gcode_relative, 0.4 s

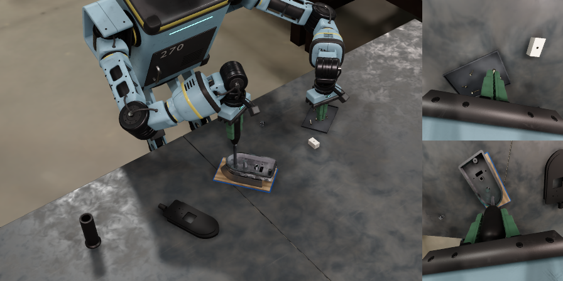R 511 -84 947, 1 0 -100, 34 -94 0, 35. L 514 288 809, 0 0 -100, -14 -99 0, 2. Base. Camera 1573 -868 2164, -61 40 -69, 58 81 -4

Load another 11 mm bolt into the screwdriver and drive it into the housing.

T1 G91 G1 X0.2 Y-0.3 Z13.5 A0.0 B0.0 C0.0 S0.0
T2 G91 G1 X-1.8 Y-18.5 Z6.2 A-1.5 B-10.0 C-3.5 S0.0
